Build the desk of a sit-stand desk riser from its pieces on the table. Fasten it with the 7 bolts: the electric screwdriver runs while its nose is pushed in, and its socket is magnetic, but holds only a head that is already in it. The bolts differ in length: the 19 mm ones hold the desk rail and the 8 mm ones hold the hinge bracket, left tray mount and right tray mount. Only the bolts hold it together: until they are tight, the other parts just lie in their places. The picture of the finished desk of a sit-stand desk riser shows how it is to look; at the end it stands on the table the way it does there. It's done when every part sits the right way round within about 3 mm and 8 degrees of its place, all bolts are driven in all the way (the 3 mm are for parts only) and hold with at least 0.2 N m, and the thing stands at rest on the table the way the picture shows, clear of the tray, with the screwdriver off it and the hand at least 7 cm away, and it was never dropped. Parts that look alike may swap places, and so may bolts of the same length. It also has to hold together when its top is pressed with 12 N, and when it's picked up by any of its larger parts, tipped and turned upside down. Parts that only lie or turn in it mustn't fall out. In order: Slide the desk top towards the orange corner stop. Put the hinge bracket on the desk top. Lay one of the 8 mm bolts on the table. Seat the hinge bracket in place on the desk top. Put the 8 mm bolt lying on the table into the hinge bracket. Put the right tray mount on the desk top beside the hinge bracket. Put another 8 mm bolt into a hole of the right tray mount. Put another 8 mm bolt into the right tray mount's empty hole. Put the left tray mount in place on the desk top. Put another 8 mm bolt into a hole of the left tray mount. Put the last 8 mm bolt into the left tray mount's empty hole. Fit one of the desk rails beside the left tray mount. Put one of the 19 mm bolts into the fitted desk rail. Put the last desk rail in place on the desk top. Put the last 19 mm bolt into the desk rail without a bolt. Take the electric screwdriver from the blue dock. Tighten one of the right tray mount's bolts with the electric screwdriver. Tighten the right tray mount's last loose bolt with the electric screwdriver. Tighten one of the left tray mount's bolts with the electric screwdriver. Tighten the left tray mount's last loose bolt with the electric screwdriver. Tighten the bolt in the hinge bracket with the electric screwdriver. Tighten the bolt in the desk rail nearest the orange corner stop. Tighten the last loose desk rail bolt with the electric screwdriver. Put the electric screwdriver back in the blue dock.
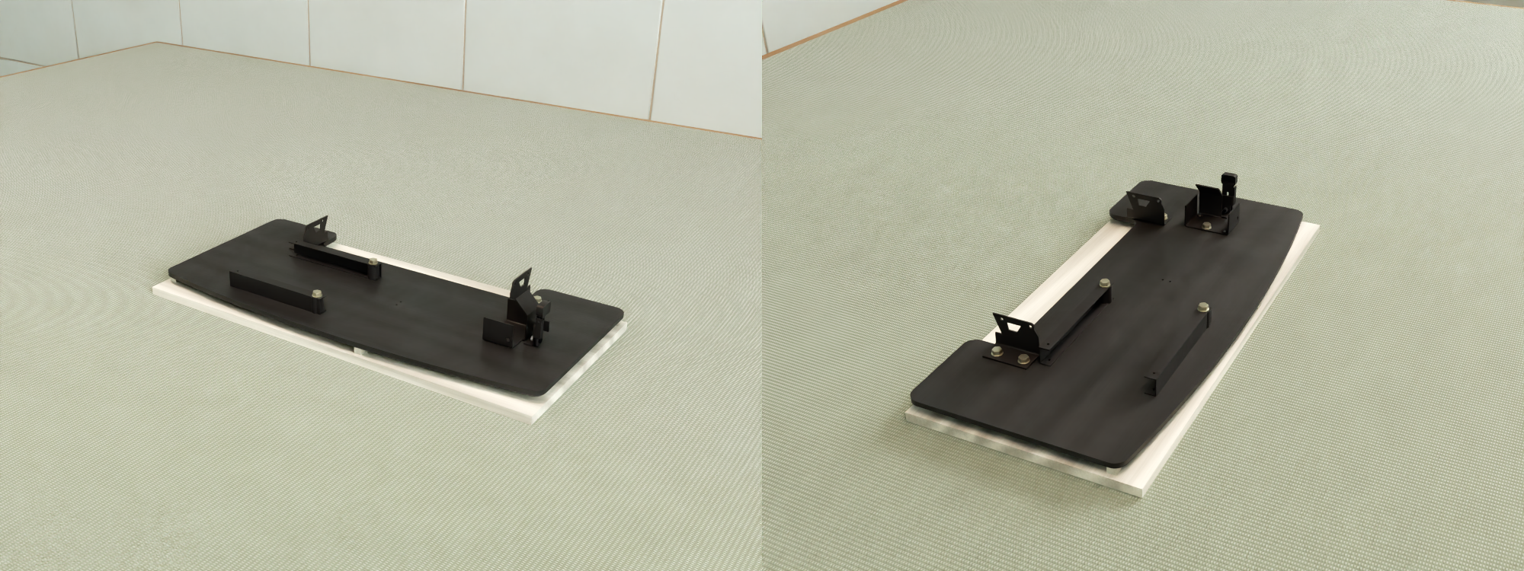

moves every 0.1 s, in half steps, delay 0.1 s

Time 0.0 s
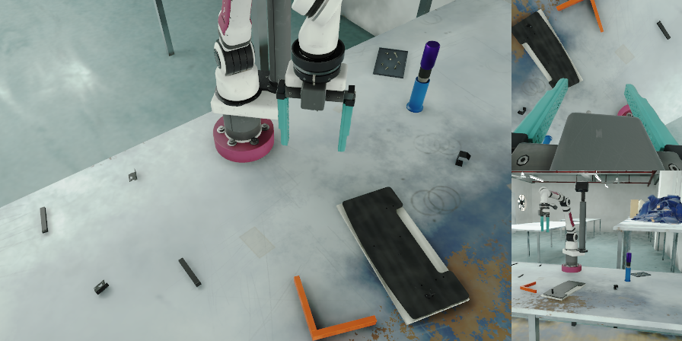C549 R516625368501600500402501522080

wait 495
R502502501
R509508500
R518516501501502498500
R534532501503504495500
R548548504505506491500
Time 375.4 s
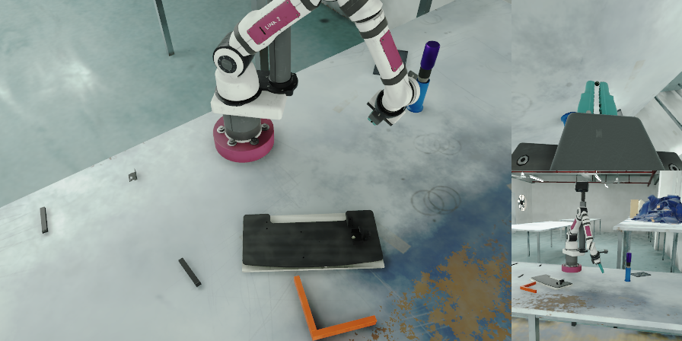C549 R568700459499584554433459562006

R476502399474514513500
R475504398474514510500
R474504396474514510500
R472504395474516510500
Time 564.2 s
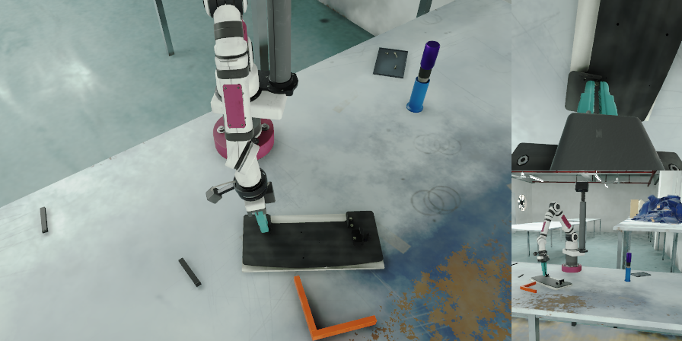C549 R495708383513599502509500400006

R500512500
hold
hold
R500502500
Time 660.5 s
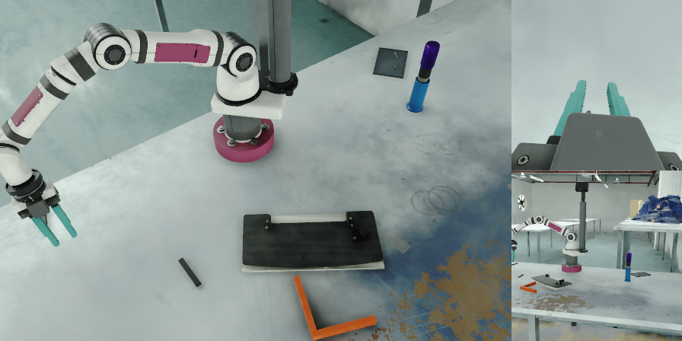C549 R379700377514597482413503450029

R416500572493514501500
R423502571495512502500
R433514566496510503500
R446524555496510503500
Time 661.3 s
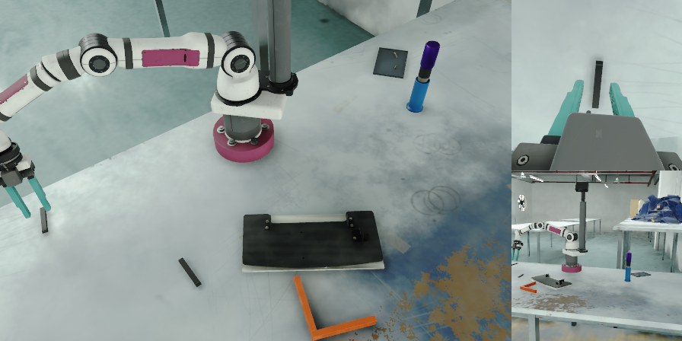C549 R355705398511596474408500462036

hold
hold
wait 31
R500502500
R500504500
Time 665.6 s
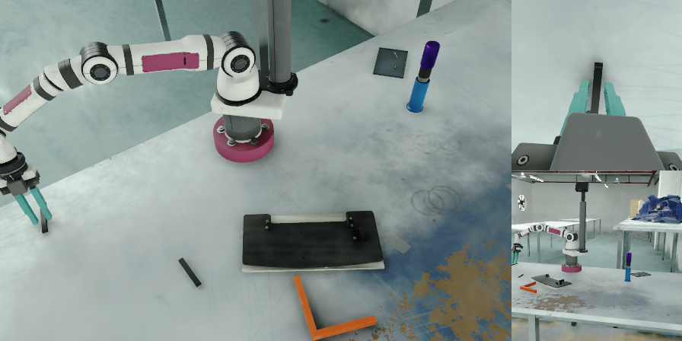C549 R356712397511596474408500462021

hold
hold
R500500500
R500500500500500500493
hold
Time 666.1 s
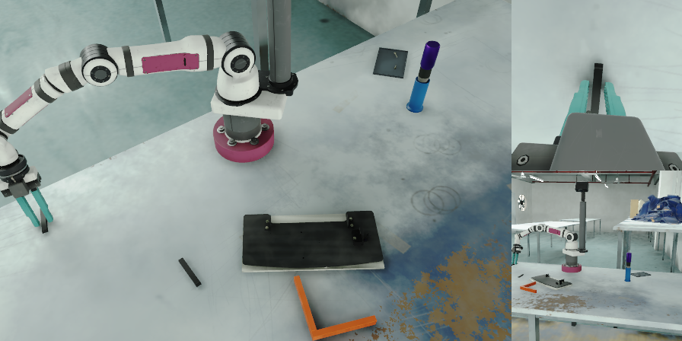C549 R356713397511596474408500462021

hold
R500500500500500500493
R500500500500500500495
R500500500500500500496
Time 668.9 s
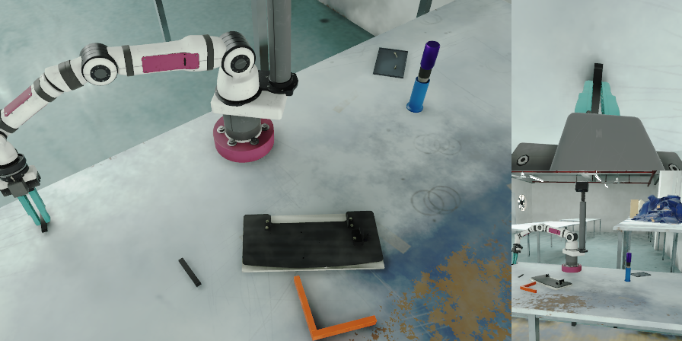C549 R356711397510596474408500462011

R538458514518500492500
R561466525532498488500
R581482536546496484500
R591494551556494486500
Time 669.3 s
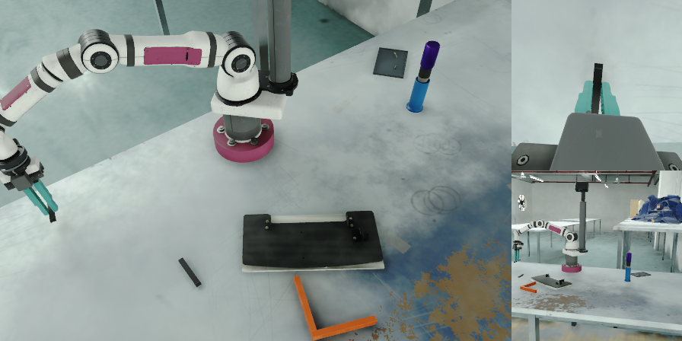C549 R367705401517598494408514462011

R590496560560492490500
R583496565562490496500
R573494566562488500500
R561490567561486507500
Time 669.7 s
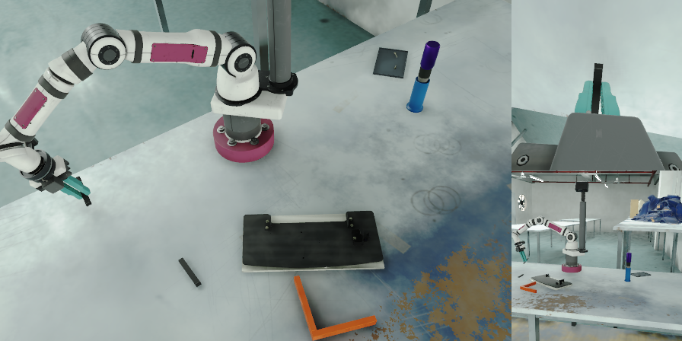C549 R383705413519593531411530465011

R549486564559482513500
R535486561557478516500
R523488552551474520500
R513490542546470524500
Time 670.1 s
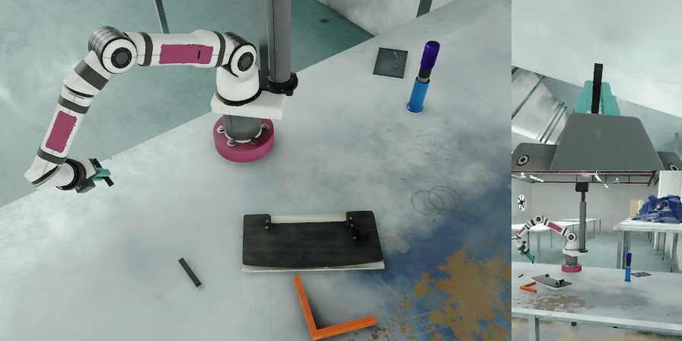C549 R392703427501572569413534466011

R506492531542466528500
R496492519538462531500
R492492507531458531500
R491492492525454530500
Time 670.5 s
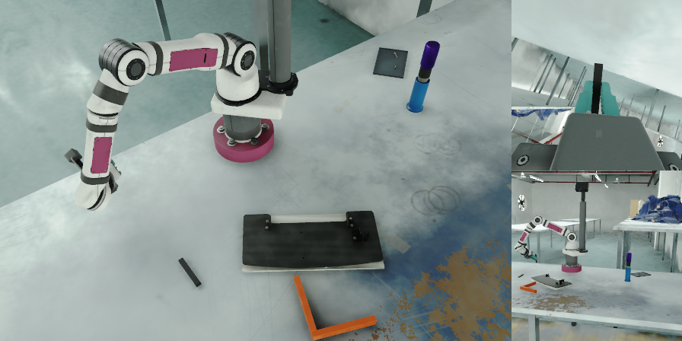C549 R392701432468548582417527451011

R488492480520452530500
R491494467514450528500
R492494457509446525500
R500492447503444523500
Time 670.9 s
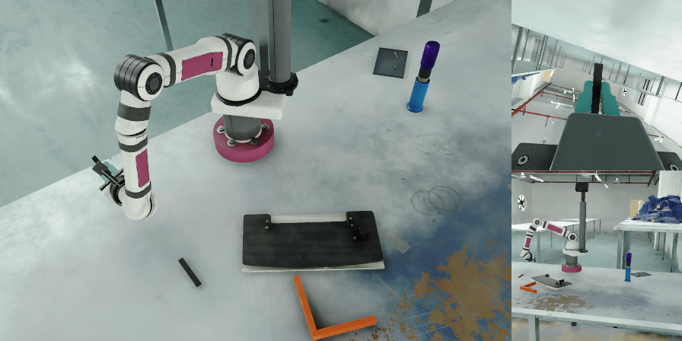C549 R390700426432529567435518426011

R506490437500442521500
R516490431496442516500
R524492424492440509500
R535498421489440503500
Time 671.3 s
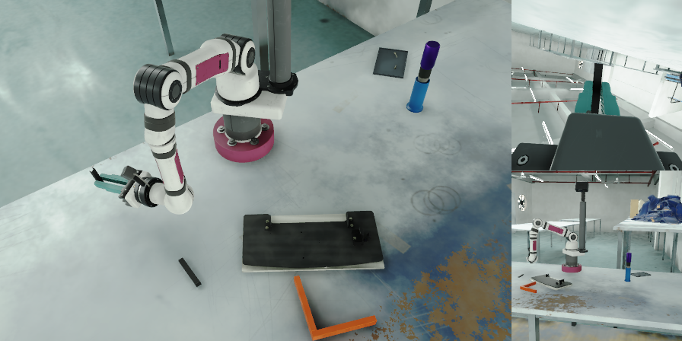C549 R393698414410521537464511407011

R544506422488442498500
R547522432490450494500
R544534447491460492500
R533536466492474493500
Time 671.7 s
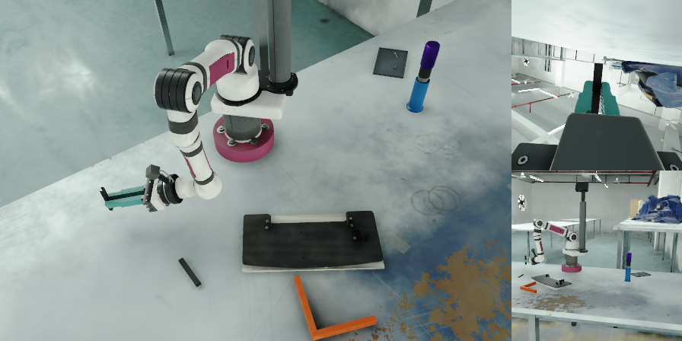C549 R402700399403524499502503400011

R519530483496486495500
R507516492
R501506498
hold
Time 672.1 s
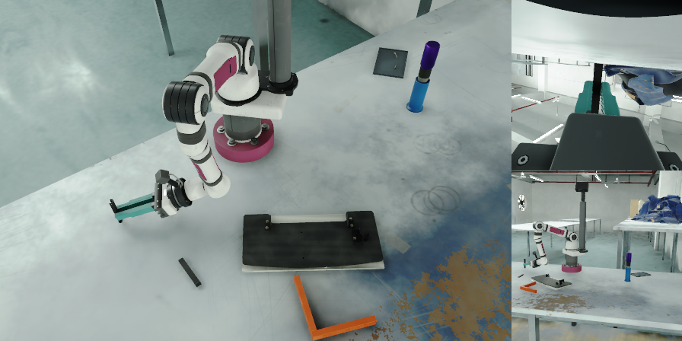C549 R406705395404526489512500401011

hold
R500500500
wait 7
R502502501
R501504503
hold
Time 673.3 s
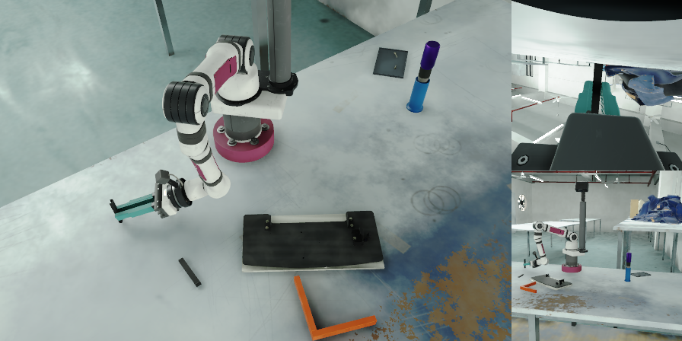C549 R406706395404526489512500401011

R500502500
R500502500
R500502500
R500502500
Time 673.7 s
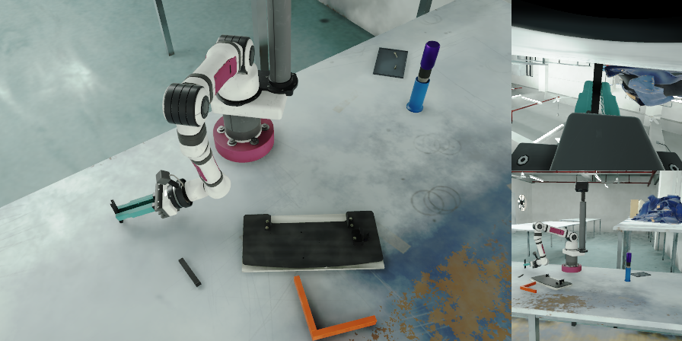C549 R406706395404526489512500401011

R500504500
R500504500
hold
R500502500
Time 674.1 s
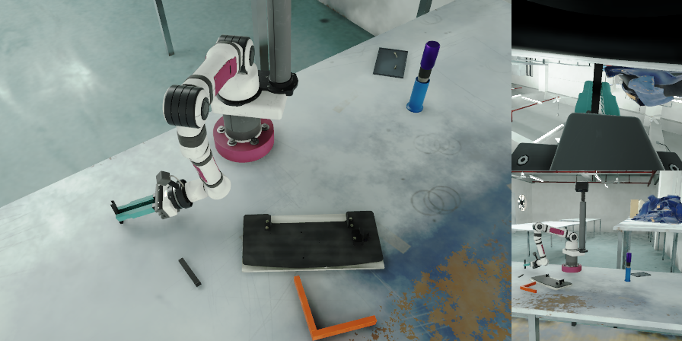C549 R406707395404526489512500401011

hold
R500504500501500498500
R500500500
hold
R500500500500500500500
hold
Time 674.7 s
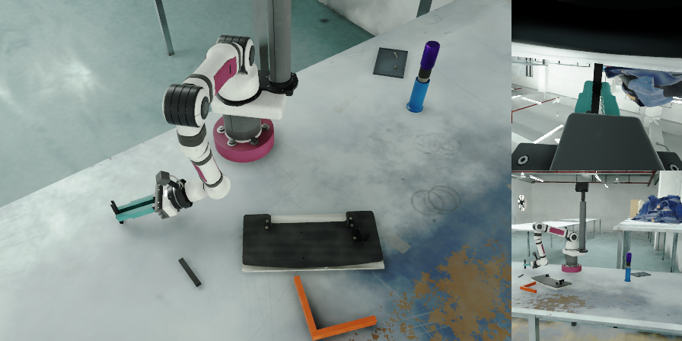C549 R406707395404527489512500401011

hold
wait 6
R502500501500500500514
R502500501500500500513
R500500500
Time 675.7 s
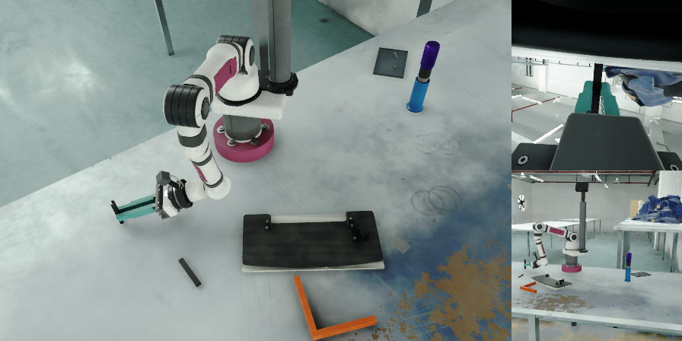C549 R406707395404526489511500401011

hold
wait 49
R502498501
R509490500498500499500
R518478501496502500500
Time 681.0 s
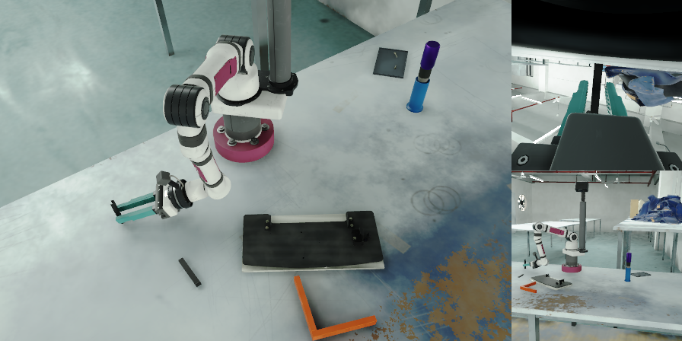C549 R406707395404526489511500401024

R521458500485508503500
R516442500472516505500
R499436497454526508500
R480434498441534511507
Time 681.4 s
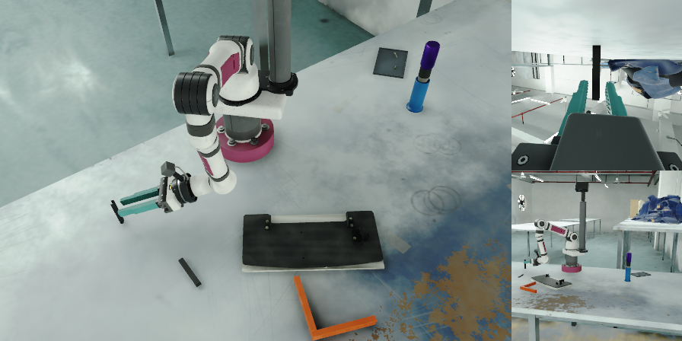C549 R410699395403524491506490401024

R469430501432538515500
R469428506427540516500
R474430510426540518500
R478438515427540519500
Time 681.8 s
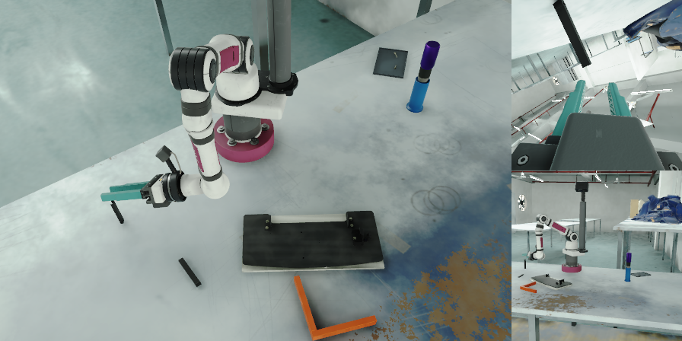C549 R405684396402516508485446418031

R481448517427540519500
R483458518428542522500
R487472518430542523500
R490484517432544524500
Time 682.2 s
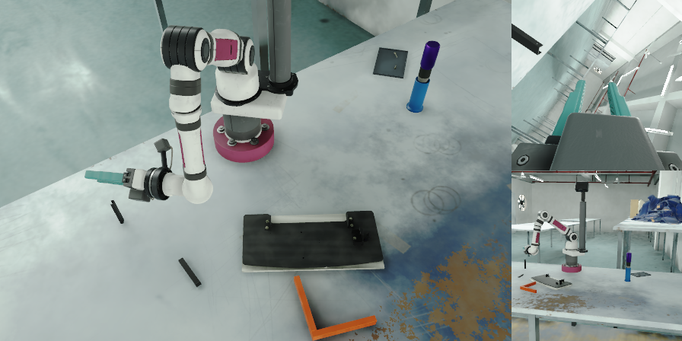C549 R400672399406512533477408469031

R494490515433544525500
R495494513435544525500
R499498511434544527500
R501500510436546528500
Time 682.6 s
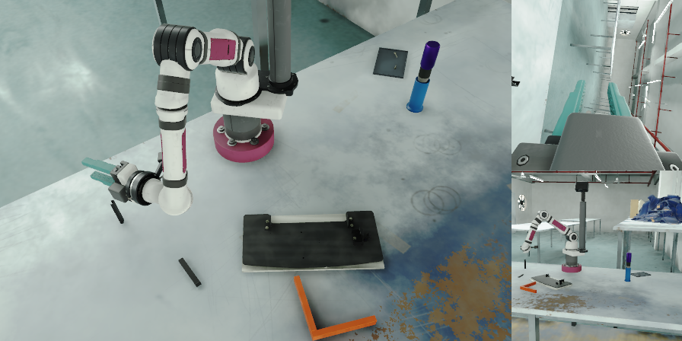C549 R399670402416517552490402516031

R505502507439546527500
R505504503440548528500
R508504498442548529500
R508506493445550529500
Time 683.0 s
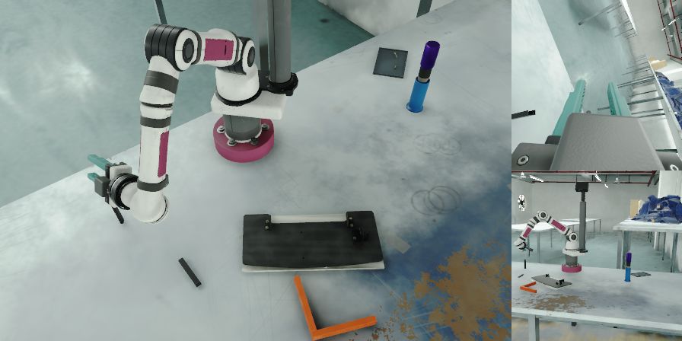C549 R400670404433529568522420556031

R510512490447552530500
R510522483448554528500
R511538476449556529500
R510556469454560529500
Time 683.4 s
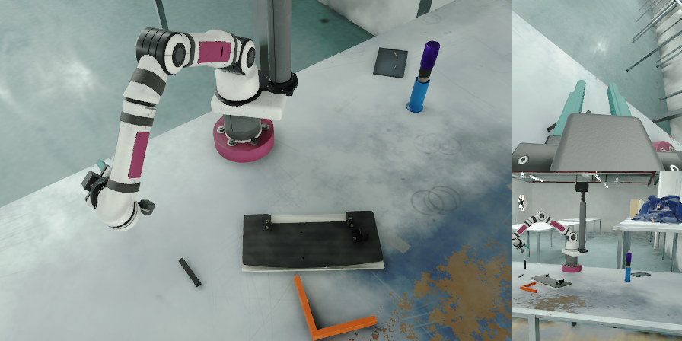C549 R402673402453545576560453565031

R512572466458564527500
R513582464461564524500
R513586468467558523500
R510582474474550518500
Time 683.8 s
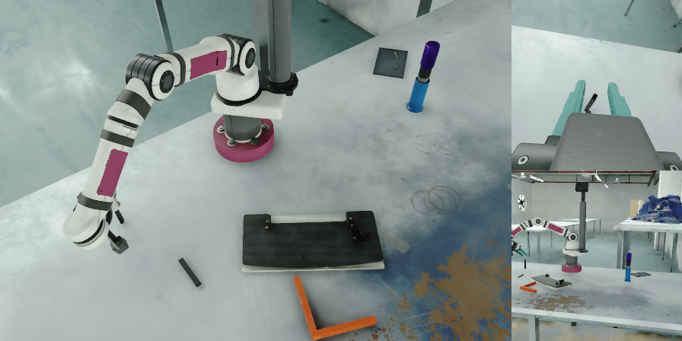C549 R405686395478561576591485539031

R505564482481534513500
R503542490487520507500
R500520496
R499508497
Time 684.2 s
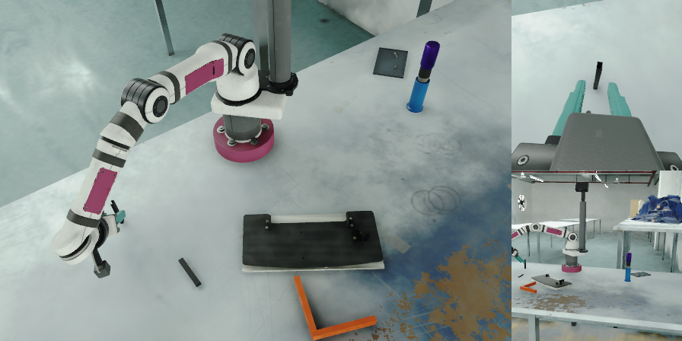C549 R407700391492570571599499513031

hold
R500500500
hold
hold
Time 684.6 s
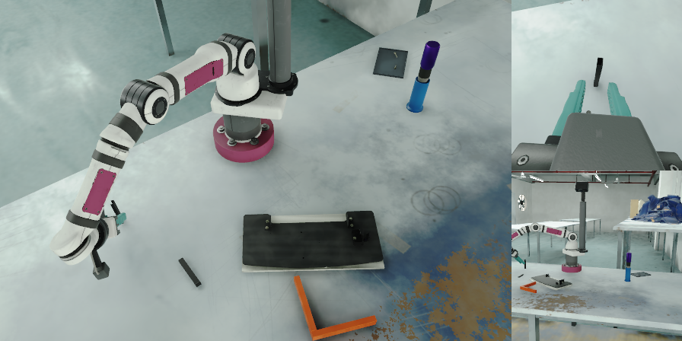C549 R407701391492570571599499513031

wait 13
R499502502
R500506504500500500493
R501510507
R500514512499500502500
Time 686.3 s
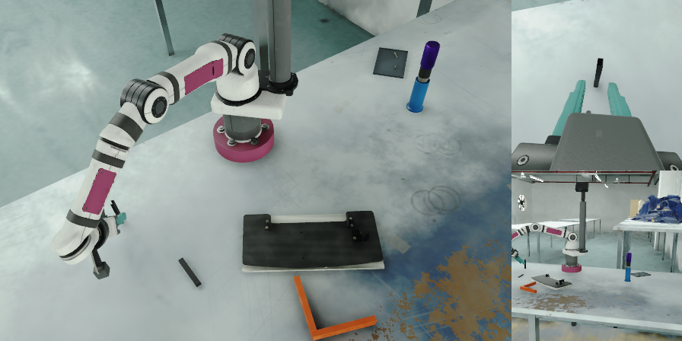C549 R407701391492570571599499513031

R500518516
R498518520499502502493
R497516517
R498512512500500500500
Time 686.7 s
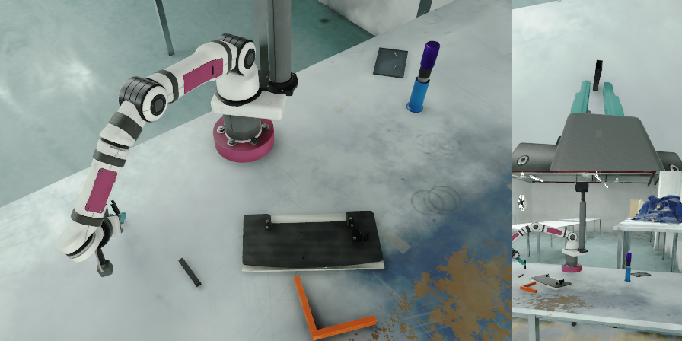C549 R407705394491570570599500512017

R498508508
R500506504
hold
hold
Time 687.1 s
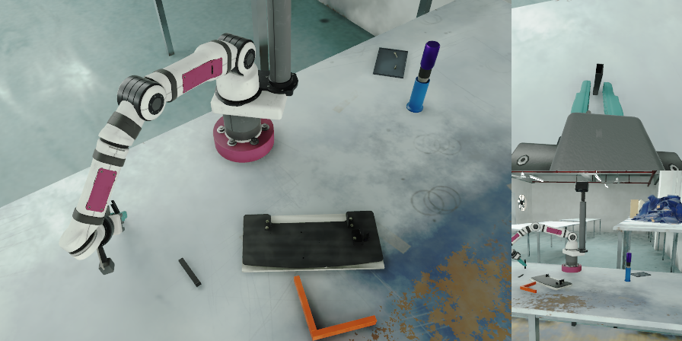C549 R407707396492570570599500512017

R500500500500500500493
hold
hold
R500500500500500500495
R500500500500500500497
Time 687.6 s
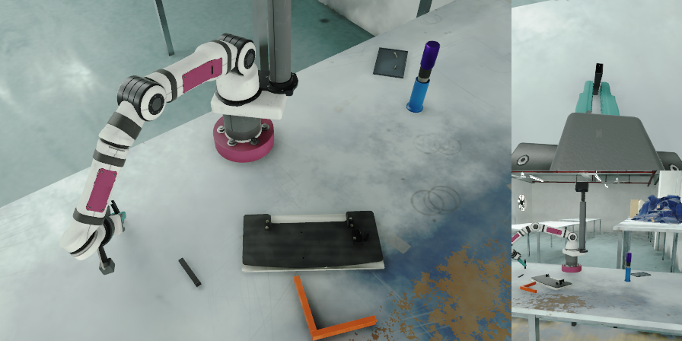C549 R407707396492570571599500512007

R500500500500500500497
hold
hold
hold
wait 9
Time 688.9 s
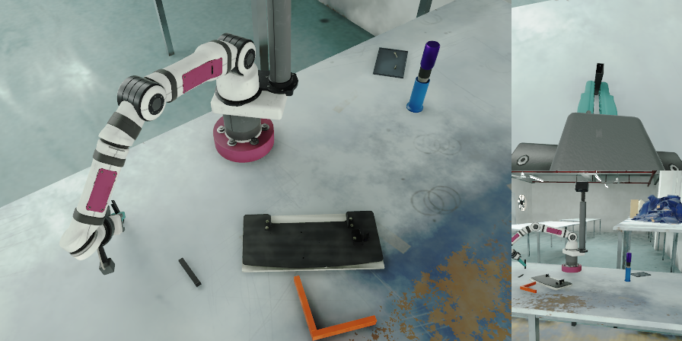C549 R407707396492570571599500512006

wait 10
R500492500
R501480498
R514466496498496492500
R529458493497492480500
R556466490494484467500
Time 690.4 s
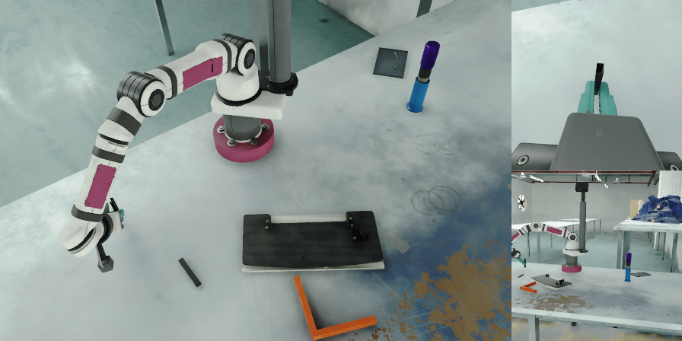C549 R408702396493572569599496514006

R581482486492478454500
R600494485487474445500
R607500485483474440500
R610502484480474438500
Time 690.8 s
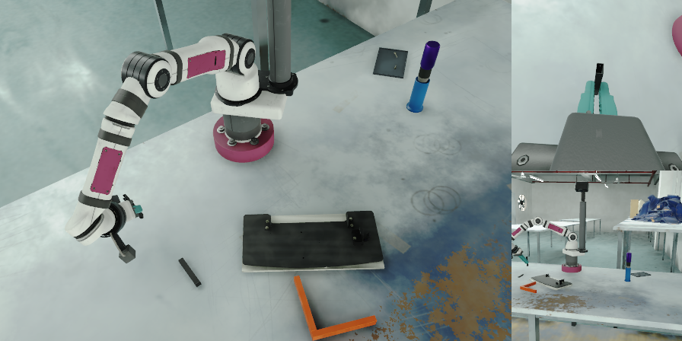C549 R425698393506577564589467532006

R611502482478474442500
R611504482476476445500
R613504483473476446500
R610500484472478448500
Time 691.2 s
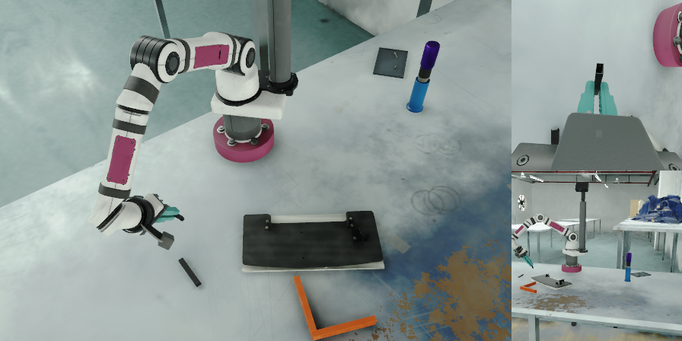C549 R447699390526580554562444554006

R607496485470480451500
R605498485468482455500
R597500486467484456500
R593502486467486461500
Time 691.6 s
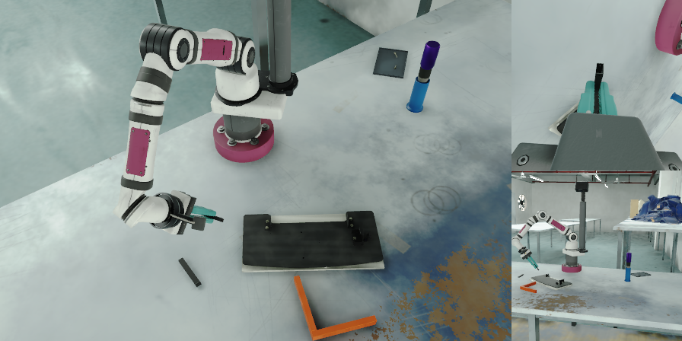C549 R469699387544579542533442574006

R591502485465488464500
R586502486465490469500
R580500488466490471500
R571498487465492476500
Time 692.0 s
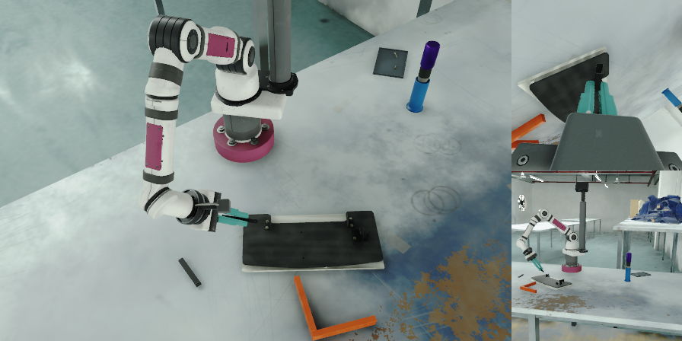C549 R485700385558576530515454587006

R566498489463492479500
R562498491464494482500
R558500491464496487500
R550504493468496491500
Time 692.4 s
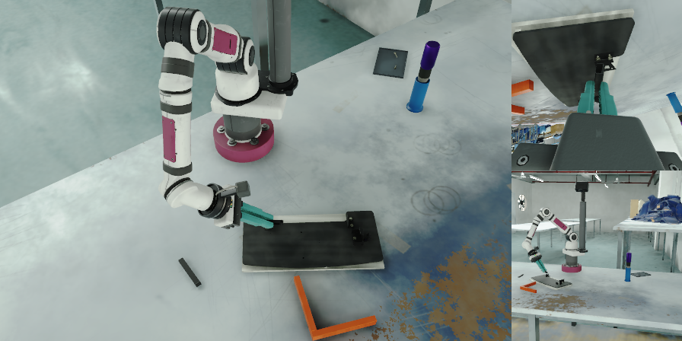C549 R500700382568573513504479598006

R539510497472496493500
R528522500477498496500
R520532502485500498500
R511532501493500501500
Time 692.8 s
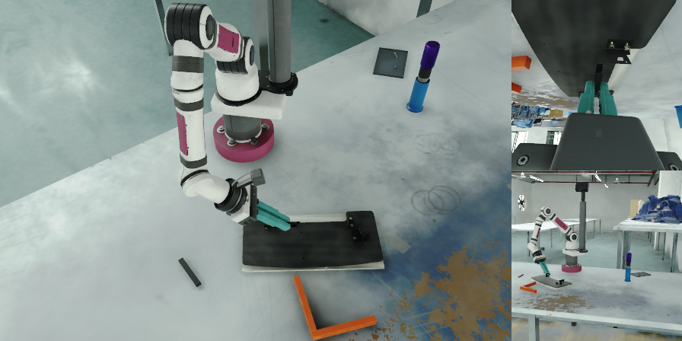C549 R508703382570572501501497600006

R504524500
R500512500
hold
hold
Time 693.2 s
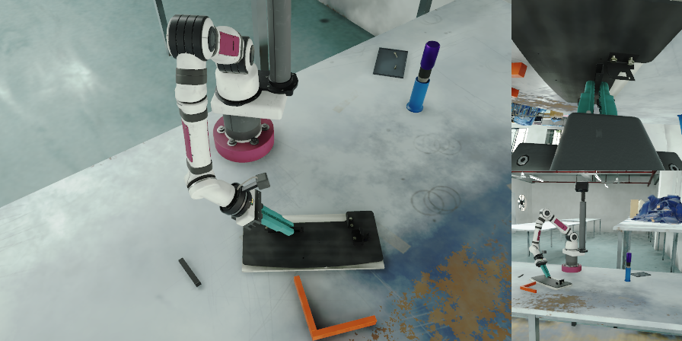C549 R509707382570572500501499600006

hold
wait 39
R502504501498498499500
R502506501496498500500
R502506501
